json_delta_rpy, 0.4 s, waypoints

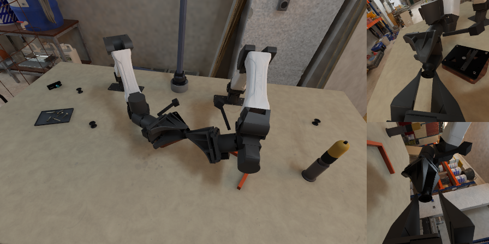R 456 105 163, 49 87 9, -5 -8 100, 44. L 462 124 160, 0 -93 -38, -85 20 -49, 26. Camera 841 160 618, -68 -11 -73, -17 99 1

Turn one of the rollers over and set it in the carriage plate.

{"right": {"position": {"x": 0.6, "y": 0.4, "z": -2.7}, "rotation": {"roll": -0.2, "pitch": -0.1, "yaw": 0.0}}, "left": {"position": {"x": -0.1, "y": 0.1, "z": 0.0}, "rotation": {"roll": 0.1, "pitch": 0.1, "yaw": 0.1}, "grip": 0.21}}
